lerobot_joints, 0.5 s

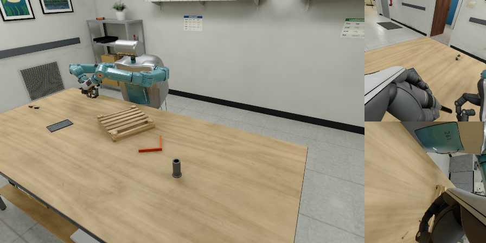R joints 111 73 -80 127 114 -61 -86, 481 -198 112, 57 18 -80, -53 83 -19, 0, tips 18 39 106, 19 51 108, 7 45 62. L joints 118 8 -79 70 114 -63 42, 553 -132 215, -55 -44 -71, -77 60 22, 25, tips 18 -26 124, 24 -66 124, 6 -66 123. Torso joints 110. Base. Camera 1680 975 761, -82 -31 -49, -34 94 -2
{"right_j1.pos": 110.8, "right_j2.pos": 72.9, "right_j3.pos": -80.1, "right_j4.pos": 127.4, "right_j5.pos": 114.3, "right_j6.pos": -61.2, "right_j7.pos": -85.6, "right_grip.pos": 0, "right_thumb_x.pos": 18.1, "right_thumb_y.pos": 38.9, "right_thumb_z.pos": 105.8, "right_index_x.pos": 19.1, "right_index_y.pos": 51.5, "right_index_z.pos": 107.7, "right_middle_x.pos": 6.8, "right_middle_y.pos": 45.2, "right_middle_z.pos": 62.5, "left_j1.pos": 118.2, "left_j2.pos": 8.1, "left_j3.pos": -79.2, "left_j4.pos": 69.8, "left_j5.pos": 114.3, "left_j6.pos": -62.9, "left_j7.pos": 42.0, "left_grip.pos": 26, "left_thumb_x.pos": 18.1, "left_thumb_y.pos": -26.3, "left_thumb_z.pos": 123.7, "left_index_x.pos": 24.2, "left_index_y.pos": -66.5, "left_index_z.pos": 124.3, "left_middle_x.pos": 5.6, "left_middle_y.pos": -66.1, "left_middle_z.pos": 123.4, "t1.pos": 109.7, "forward.pos": 0.0, "left.pos": 0.0, "turn_left.pos": 0.0}

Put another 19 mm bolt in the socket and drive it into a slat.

{"right_j1.pos": 111.3, "right_j2.pos": 73.1, "right_j3.pos": -79.7, "right_j4.pos": 127.7, "right_j5.pos": 114.6, "right_j6.pos": -61.5, "right_j7.pos": -85.3, "right_grip.pos": 0, "right_thumb_x.pos": 18.9, "right_thumb_y.pos": 43.1, "right_thumb_z.pos": 103.1, "right_index_x.pos": 20.1, "right_index_y.pos": 48.2, "right_index_z.pos": 105.6, "right_middle_x.pos": 6.8, "right_middle_y.pos": 44.5, "right_middle_z.pos": 62.7, "left_j1.pos": 119.5, "left_j2.pos": 8.9, "left_j3.pos": -81.8, "left_j4.pos": 74.1, "left_j5.pos": 114.8, "left_j6.pos": -59.5, "left_j7.pos": 45.0, "left_grip.pos": 10, "left_thumb_x.pos": 20.6, "left_thumb_y.pos": -59.3, "left_thumb_z.pos": 110.7, "left_index_x.pos": 22.0, "left_index_y.pos": -52.2, "left_index_z.pos": 120.0, "left_middle_x.pos": 5.9, "left_middle_y.pos": -51.8, "left_middle_z.pos": 116.4, "t1.pos": 107.0, "forward.pos": 0.0, "left.pos": 0.0, "turn_left.pos": 0.0}
